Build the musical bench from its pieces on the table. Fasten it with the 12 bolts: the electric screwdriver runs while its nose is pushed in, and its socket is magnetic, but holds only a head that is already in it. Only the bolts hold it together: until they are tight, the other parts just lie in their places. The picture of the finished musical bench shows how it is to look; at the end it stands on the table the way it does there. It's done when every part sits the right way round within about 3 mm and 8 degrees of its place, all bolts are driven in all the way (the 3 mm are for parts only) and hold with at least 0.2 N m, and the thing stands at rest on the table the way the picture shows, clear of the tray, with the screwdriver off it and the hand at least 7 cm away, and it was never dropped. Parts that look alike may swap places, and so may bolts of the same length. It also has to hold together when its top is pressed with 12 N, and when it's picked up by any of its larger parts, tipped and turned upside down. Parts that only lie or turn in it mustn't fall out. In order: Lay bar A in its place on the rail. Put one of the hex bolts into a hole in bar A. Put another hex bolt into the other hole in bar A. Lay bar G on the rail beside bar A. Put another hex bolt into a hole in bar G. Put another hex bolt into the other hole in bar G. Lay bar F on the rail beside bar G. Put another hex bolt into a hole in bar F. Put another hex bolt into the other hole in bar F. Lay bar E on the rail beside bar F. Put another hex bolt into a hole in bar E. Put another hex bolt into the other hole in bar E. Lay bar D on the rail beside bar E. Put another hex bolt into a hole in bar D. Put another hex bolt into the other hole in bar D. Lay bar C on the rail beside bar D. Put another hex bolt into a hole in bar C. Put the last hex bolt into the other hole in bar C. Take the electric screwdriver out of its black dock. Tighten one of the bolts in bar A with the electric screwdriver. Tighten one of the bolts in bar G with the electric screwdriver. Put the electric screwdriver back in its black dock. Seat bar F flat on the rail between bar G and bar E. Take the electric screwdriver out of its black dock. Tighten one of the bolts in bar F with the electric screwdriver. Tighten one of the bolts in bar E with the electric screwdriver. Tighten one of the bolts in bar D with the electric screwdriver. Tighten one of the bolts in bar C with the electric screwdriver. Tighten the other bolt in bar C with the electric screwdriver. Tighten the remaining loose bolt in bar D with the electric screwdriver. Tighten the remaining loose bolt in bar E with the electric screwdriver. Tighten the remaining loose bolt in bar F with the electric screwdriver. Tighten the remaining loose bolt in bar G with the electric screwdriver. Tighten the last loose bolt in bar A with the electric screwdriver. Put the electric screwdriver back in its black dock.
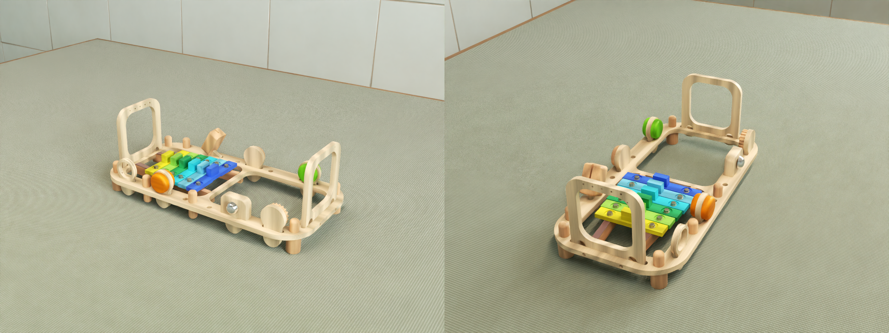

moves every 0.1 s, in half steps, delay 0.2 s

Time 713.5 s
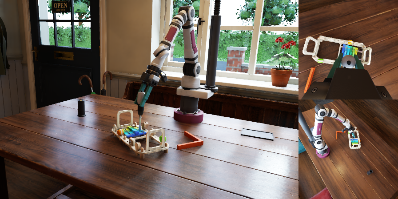C514 R483576532462589475442499582035

R500506500
hold
R500508500
hold
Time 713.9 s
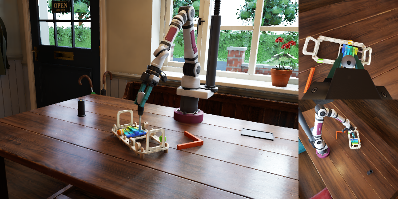C514 R483577532462589475442499582035

hold
hold
hold
hold
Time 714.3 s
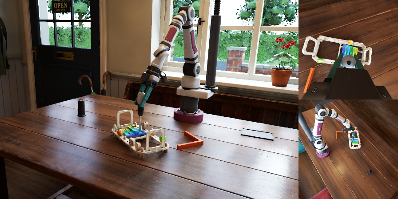C514 R483577532462589475442499582035

hold
hold
hold
hold
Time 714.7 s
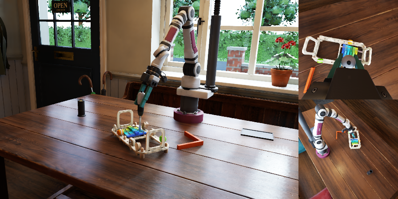C514 R483577532462589475442499582035

hold
hold
R500506500
hold
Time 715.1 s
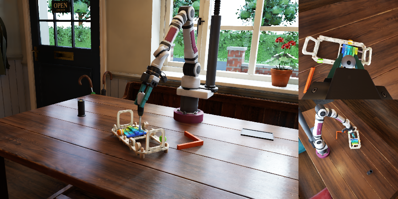C514 R483577532462589475442499582035

R500506500
hold
R500506500
hold
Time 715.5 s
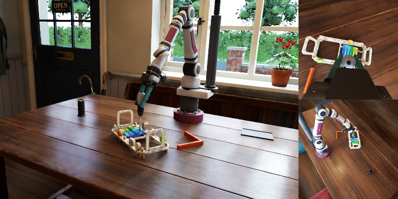C514 R483577532462589475442499582035

R500506500
hold
R500506502
R500508500
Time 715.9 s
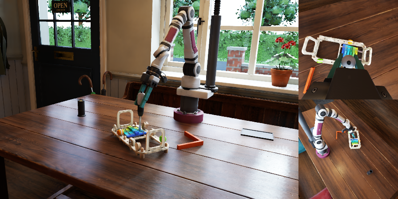C514 R483578532462589475442499582035

R500508500500502500500
R500506500
hold
hold
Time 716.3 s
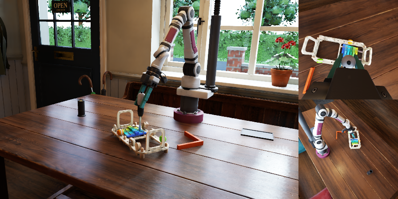C514 R483578532462589475442498581035

hold
hold
hold
hold
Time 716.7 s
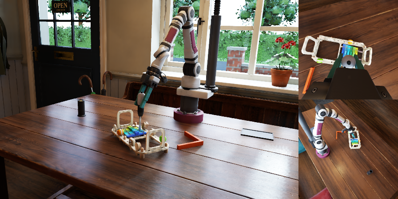C514 R483578532462589475442499581035

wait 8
R500502500
R500498500
R500498498
R501500496502500500500
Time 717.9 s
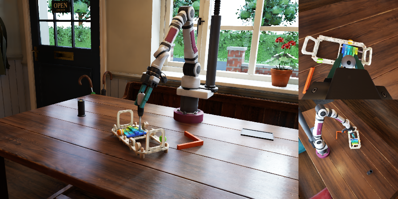C514 R483577532462589475442498581035

R502502491505500503500
R506504489507500505500
R507504484509500506500
R508504480511500506500
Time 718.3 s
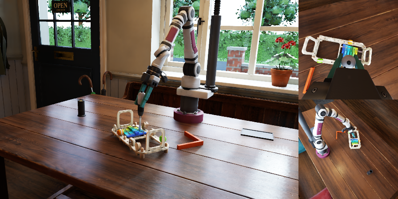C514 R484577531461589477442496581035

R510504478514500508500
R510506476514498510500
R512506475514498510500
R512506475514498510500
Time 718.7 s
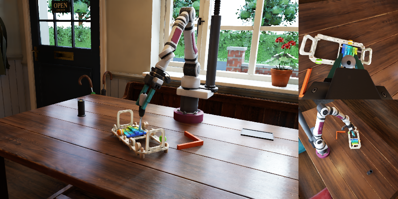C514 R486577528455589488444483581035

R512506477512498510500
R512506477512498508500
R510506480512498508500
R509508482512500508500
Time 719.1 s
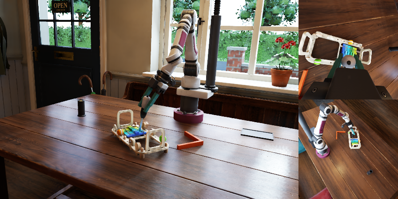C514 R488579523447585501445465576035

R508506486509500506500
R506506491507498505500
R502494498498498500500
R495478505491500494500
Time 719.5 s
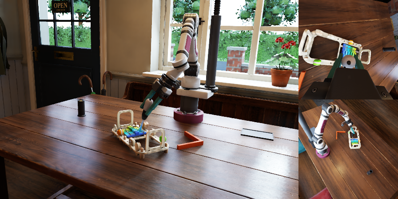C514 R490580520443582509448455573035

R490472512484502489500
R487476517477502484500
R483484519474502482500
R482488522472502483500
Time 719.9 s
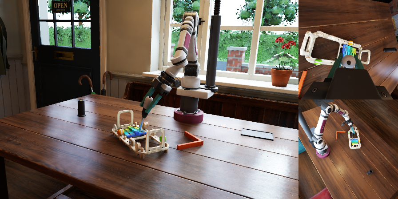C514 R489576521447585502446464576035

R484492521472502483500
R486494521474502482500
R487496517481502487500
R488496510486502490500
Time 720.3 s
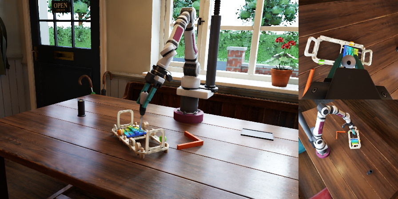C514 R485574526459590484443488581035

R493496505491502496500
R496498503496500499500
hold
R500498500
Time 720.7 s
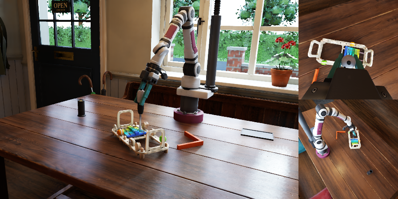C514 R483574528464590476444500583035

hold
hold
hold
hold
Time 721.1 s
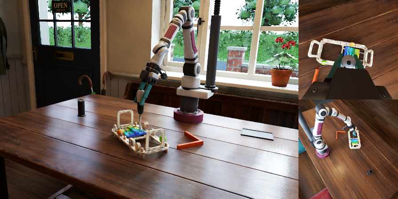C514 R483573528464590476444500583035

hold
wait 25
R502500502
R505500503500498502500
R507500503
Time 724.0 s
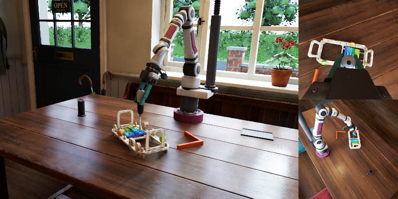C514 R483574528464590476444500583035

R507500503
R505502505
R505504505
R507504503
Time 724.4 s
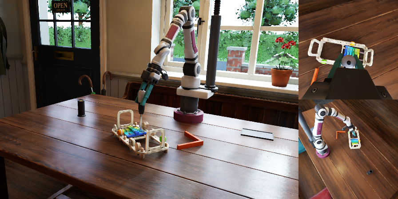C514 R485574529463590475443499582035

hold
R504500499
hold
R502502500
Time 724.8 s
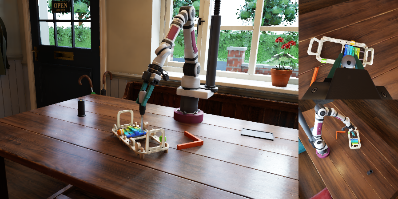C514 R486575529463590475443499582035

R500504500
R500504500
R500504500
hold
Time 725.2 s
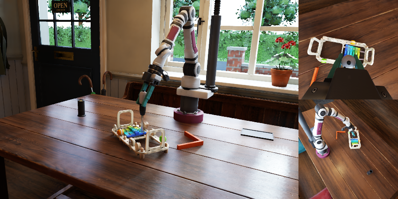C514 R486575529463590475443499582035

R500506500
hold
R500506502
R500506502
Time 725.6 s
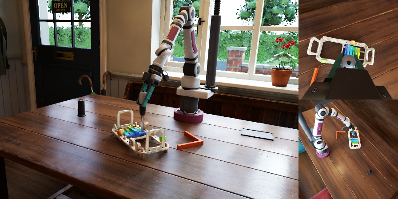C514 R486576529463590475443499582035

R500506500
hold
hold
R502506502
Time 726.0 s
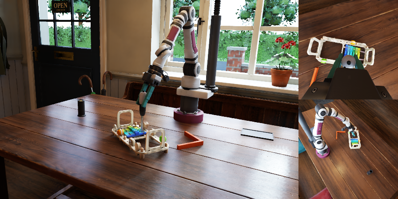C514 R485576529463589475443499582035

hold
hold
hold
hold
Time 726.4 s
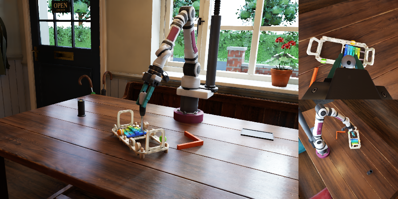C514 R486576529463589475443499582035

hold
hold
hold
hold
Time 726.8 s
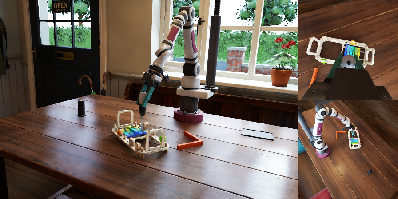C514 R486576529463589475443499582035

R500504502
hold
R500506500
R500506500
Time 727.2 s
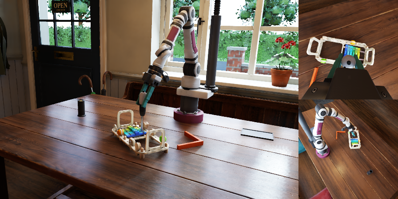C514 R486576529463589475443499582035

hold
hold
R500506502
hold
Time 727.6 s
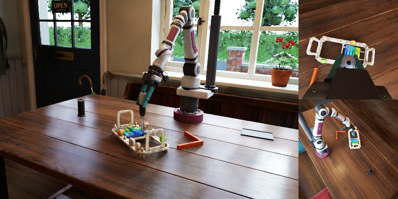C514 R486576529463590475443499582035

hold
R500506500
hold
hold
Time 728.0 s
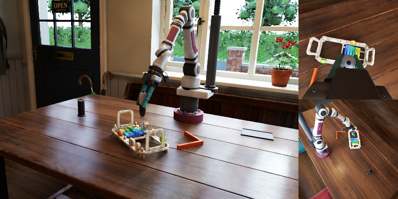C514 R486576529463589475443499582035

hold
hold
hold
hold
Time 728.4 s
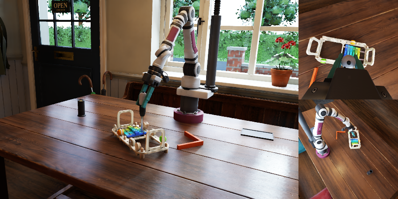C514 R486577529463590475443499582035

hold
hold
hold
hold
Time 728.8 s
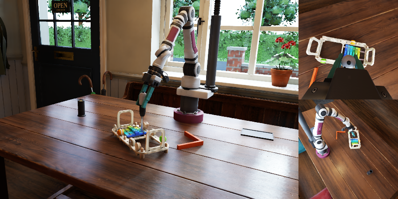C514 R485577529463590475443499582035

R500506502
hold
R500506500
R500508500
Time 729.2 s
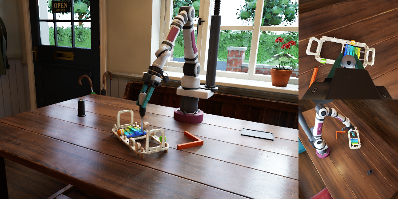C514 R486577529463589475443499582035

hold
hold
hold
hold
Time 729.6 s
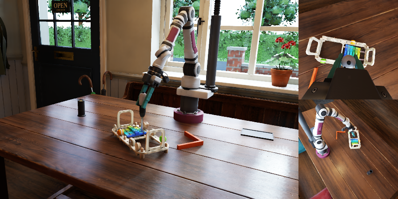C514 R486577529463590475443499582035

R500508502
hold
hold
R500508500
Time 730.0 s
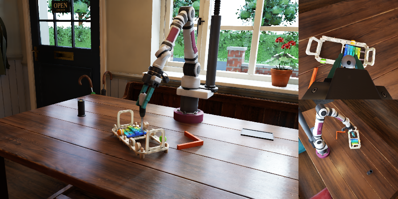C514 R486577529463589475443499582035

hold
hold
hold
hold
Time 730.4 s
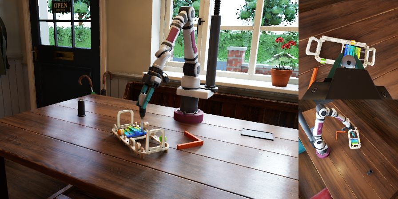C514 R486578529463590475443499582035

hold
hold
hold
hold
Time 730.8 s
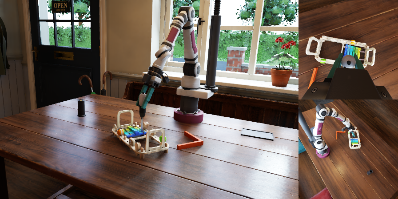C514 R486578529463590475443499582035

hold
hold
hold
hold
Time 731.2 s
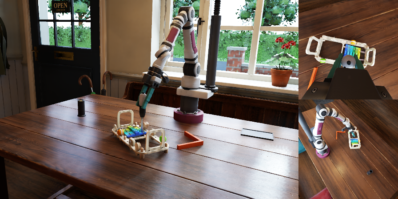C514 R486578529463590475442499582035

hold
hold
hold
hold
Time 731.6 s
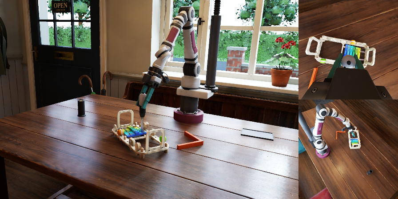C514 R486578529463590475443499582035

hold
R500504502
R500500502
R500498500
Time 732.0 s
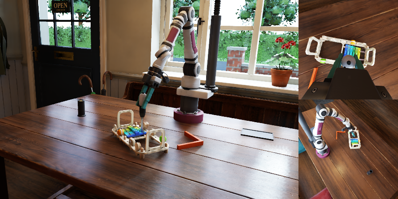C514 R486578529463590475443499582035

R501500496502500502500
R504502491505500503500
R506502489507500507500
R510502486508500509500
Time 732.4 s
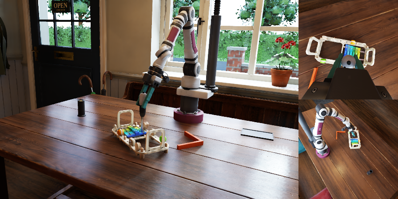C514 R486577528462590477443496582035

R513502483508500511500
R515502483510500512500
R517504481510498512500
R517504481511498514500
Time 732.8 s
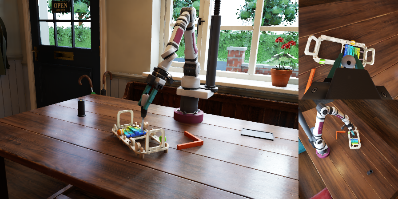C514 R488577525454588486444483581035

R519504480511500514500
R519506480510500512500
R519508480512498512500
R515508483510498510500
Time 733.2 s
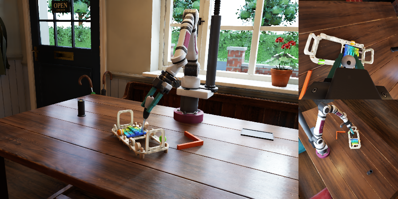C514 R492578522443582496448468579035

R512506488508498509500
R510504490505498507500
R509504492505500505500
R504494497500500500500
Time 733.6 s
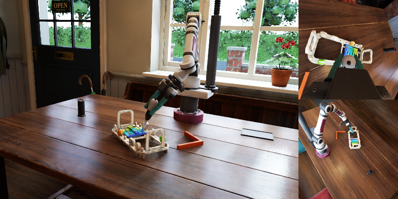C514 R495579519437577503450457575035

R494478503492500491500
R485472509485500485500
R480476512480500479500
R476484515479500477500
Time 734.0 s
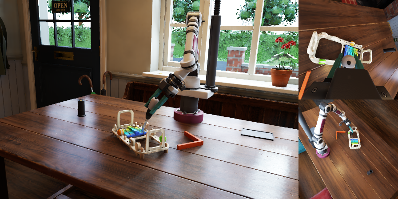C514 R494577519439579500449461576035

R477490517477502476500
R477494517477502476500
R478494514479500477500
R482496512483500483500
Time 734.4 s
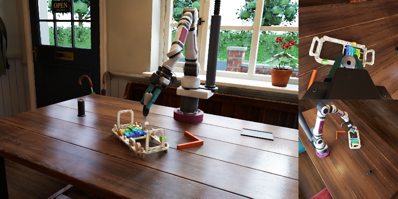C514 R489574523456588484444486582035

R487496508488500488500
R493498505
R496498503498500498500
hold
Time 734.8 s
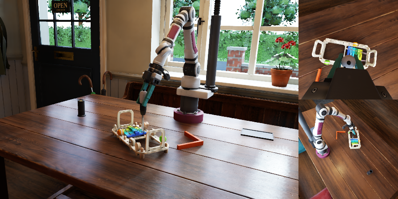C514 R486573524464590476443499582035

hold
hold
hold
hold
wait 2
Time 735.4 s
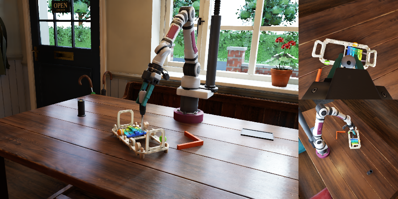C514 R486573524464590475443500582035

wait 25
R502500502
R504500501498500502500
R505500503497500505500
R505502505
R507502505
R507502503
